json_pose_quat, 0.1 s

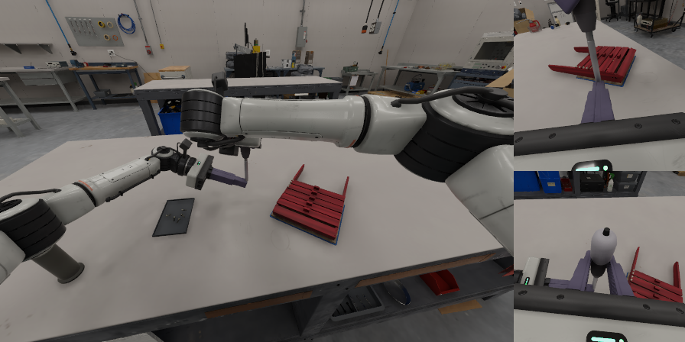R 612 50 226, 82 -14 -56, -17 -99 0, 29. L 600 64 88, 0 -94 -34, -100 0 0, 0. Base. Camera 158 3 447, 82 3 -57, 4 -100 0
{"right": {"position": [0.612, 0.050, 0.226], "rotation": [0.040, 0.879, -0.074, 0.470], "gripper": 0.029}, "left": {"position": [0.600, 0.064, 0.088], "rotation": [0.406, 0.579, -0.578, 0.407], "gripper": 0.000}, "base": [0.000, 0.000, 0.000]}

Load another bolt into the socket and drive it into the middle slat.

{"right": {"position": [0.611, 0.050, 0.226], "rotation": [0.037, 0.880, -0.076, 0.468], "gripper": 0.020}, "left": {"position": [0.600, 0.064, 0.089], "rotation": [0.406, 0.578, -0.578, 0.408]}}
